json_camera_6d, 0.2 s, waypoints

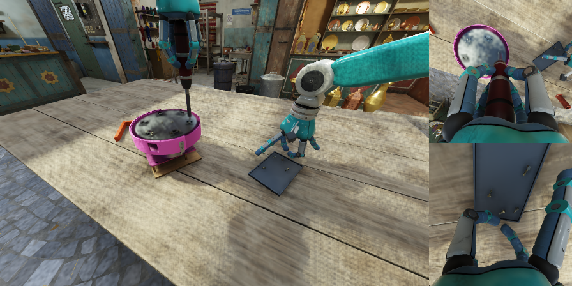R 224 30 439, 0 80 60, -13 -59 79, 7, tips 0 -11 111, 96 0 109, 0 10 111, -94 0 110. L -70 -187 331, -1 81 59, 75 -39 54, 23, tips 0 18 122, 19 0 122, 0 -18 122, -16 0 123. Base. Head 7 37. Camera 321, 0 -80 -60
{"right": {"position": [0.224, 0.030, 0.439], "rotation": [-0.991, 0.084, -0.106, -0.135, -0.593, 0.794], "gripper": 0.007, "thumb": [0.000, -0.011, 0.111], "index": [0.096, 0.000, 0.109], "middle": [0.000, 0.010, 0.111], "ring": [-0.094, 0.000, 0.110]}, "left": {"position": [-0.070, -0.187, 0.331], "rotation": [-0.665, -0.444, 0.601, 0.747, -0.386, 0.541], "gripper": 0.023, "thumb": [0.000, 0.018, 0.122], "index": [0.019, 0.000, 0.122], "middle": [0.000, -0.018, 0.122], "ring": [-0.016, 0.000, 0.123]}, "base": [0.000, 0.000, 0.000], "head": [0.126, 0.640]}

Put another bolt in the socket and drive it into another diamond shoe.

{"right": {"position": [0.224, 0.030, 0.438], "rotation": [-0.991, 0.084, -0.106, -0.135, -0.593, 0.794], "gripper": 0.007, "thumb": [0.000, -0.010, 0.112], "index": [0.096, 0.000, 0.108], "middle": [0.000, 0.010, 0.111], "ring": [-0.097, 0.000, 0.108]}, "left": {"position": [-0.069, -0.187, 0.331], "rotation": [-0.665, -0.444, 0.601, 0.747, -0.386, 0.541], "gripper": 0.008, "thumb": [0.002, -0.005, 0.108], "index": [-0.016, -0.002, 0.095], "middle": [0.007, 0.016, 0.097], "ring": [0.013, -0.002, 0.103]}, "base": [0.000, 0.000, 0.000], "head": [0.124, 0.640]}
